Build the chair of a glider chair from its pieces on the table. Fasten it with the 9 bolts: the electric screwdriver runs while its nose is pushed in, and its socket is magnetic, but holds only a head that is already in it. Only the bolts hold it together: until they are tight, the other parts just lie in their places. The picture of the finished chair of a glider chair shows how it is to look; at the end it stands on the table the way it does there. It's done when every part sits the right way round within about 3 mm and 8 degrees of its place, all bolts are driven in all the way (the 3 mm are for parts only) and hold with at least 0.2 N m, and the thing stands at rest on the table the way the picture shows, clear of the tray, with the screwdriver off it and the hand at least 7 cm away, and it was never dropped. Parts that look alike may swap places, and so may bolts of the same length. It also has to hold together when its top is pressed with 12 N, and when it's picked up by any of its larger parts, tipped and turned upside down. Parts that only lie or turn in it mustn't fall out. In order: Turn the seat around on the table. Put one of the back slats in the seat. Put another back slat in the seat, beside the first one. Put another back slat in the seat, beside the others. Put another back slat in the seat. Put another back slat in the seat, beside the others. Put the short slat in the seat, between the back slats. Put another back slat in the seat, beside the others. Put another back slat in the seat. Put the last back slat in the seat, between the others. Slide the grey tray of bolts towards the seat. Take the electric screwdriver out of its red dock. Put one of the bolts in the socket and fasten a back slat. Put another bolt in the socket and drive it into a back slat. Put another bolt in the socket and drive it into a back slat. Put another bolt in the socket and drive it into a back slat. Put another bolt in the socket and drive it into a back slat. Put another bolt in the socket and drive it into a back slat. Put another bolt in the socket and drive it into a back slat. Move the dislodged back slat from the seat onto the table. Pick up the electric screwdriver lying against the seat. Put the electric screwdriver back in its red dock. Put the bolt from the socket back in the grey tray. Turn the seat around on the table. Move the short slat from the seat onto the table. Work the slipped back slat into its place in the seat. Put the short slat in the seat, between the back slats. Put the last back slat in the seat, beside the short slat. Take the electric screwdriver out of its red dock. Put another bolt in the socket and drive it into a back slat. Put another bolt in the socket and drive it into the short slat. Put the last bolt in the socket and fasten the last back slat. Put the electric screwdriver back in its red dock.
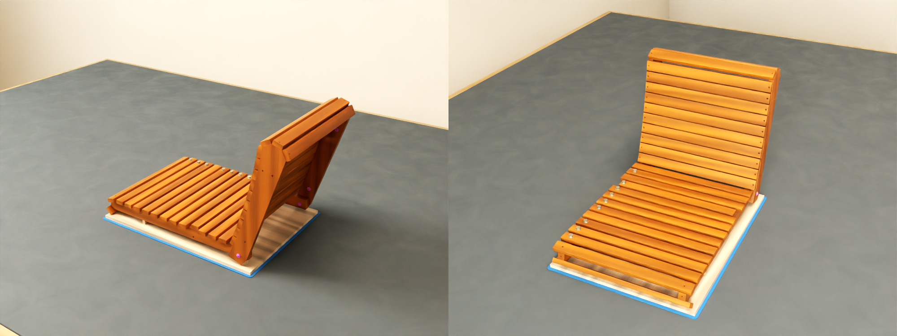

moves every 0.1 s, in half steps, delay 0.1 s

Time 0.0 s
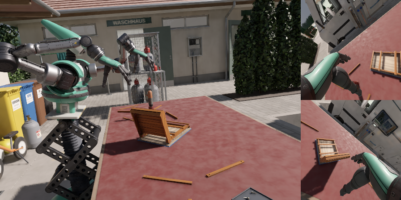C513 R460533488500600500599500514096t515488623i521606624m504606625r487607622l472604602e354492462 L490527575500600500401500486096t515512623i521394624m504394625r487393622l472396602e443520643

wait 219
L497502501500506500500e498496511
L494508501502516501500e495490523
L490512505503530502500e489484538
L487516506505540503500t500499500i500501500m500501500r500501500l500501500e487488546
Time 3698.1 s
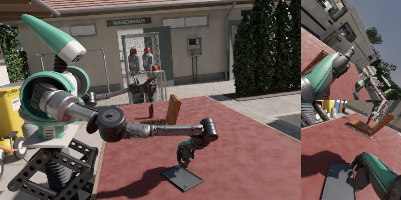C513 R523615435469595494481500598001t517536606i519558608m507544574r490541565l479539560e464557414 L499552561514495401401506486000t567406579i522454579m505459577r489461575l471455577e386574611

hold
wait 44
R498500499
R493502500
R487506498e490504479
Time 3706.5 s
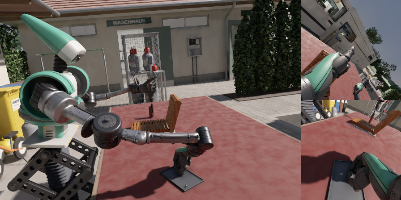C513 R519621434469595494481500598000t517536606i518558608m507544574r490541565l479539560e461561410 L499552561514495401401506486000t567406579i522454579m505459577r489461575l471455577e386574611

Rt501506497i501495497l501500497
Ri501496498m500500497
Rt500503499m500500497r499500497l501501497
R500500500m500500497
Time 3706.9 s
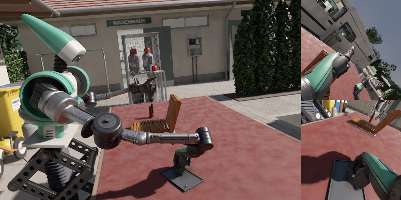C513 R519622434469595494481500598000t518540604i519554605m507544570r491541563l479539557e461561410 L499552561514495401401506486000t567406579i522454579m505459577r489461575l471455577e386574611

Ri500497500m500500497r500500497
Rt500503499m500500497r500501497l500500498
R500498500i500496499m500500497l500500498
R500496500t500504499m500500497r500501497l500500498
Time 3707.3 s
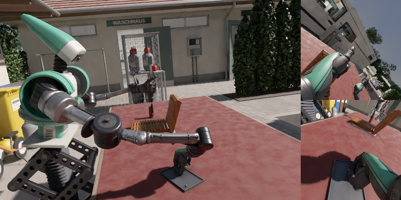C513 R519622434469595494481500598000t518540604i519553606m507544567r490541559l479540554e461561410 L499552561514495401401506486000t567406579i522454579m505459577r489461575l471455577e386574611

R500492500m500500497l500501498
R498486499t500505498i501496498m500501498r500501498
R498482499i501495498
R498482499m500501499r499501499l500501499
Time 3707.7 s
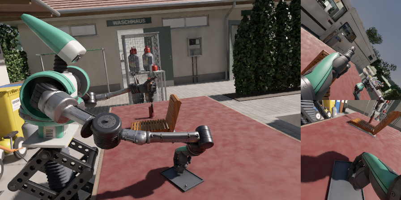C513 R519620434469595494481500598000t518540605i519553607m507544563r490542556l478541552e461561409 L499552561514495401401506486000t567406579i522454579m505459577r489461575l471455577e386574611

R500482500
R500486500
hold
hold
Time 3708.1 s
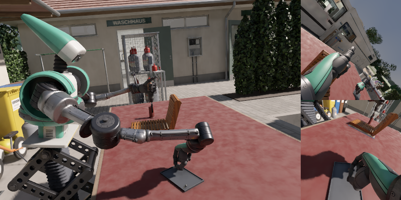C513 R519617434469595494481500598000t518540605i519553607m507545563r490543556l478542551e460560408 L499552561514495401401506486000t567406579i522454579m505459577r489461575l471455577e386574611

hold
hold
hold
hold
hold
hold
hold
hold
hold
hold
Rt501505497
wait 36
Ri501495497
hold
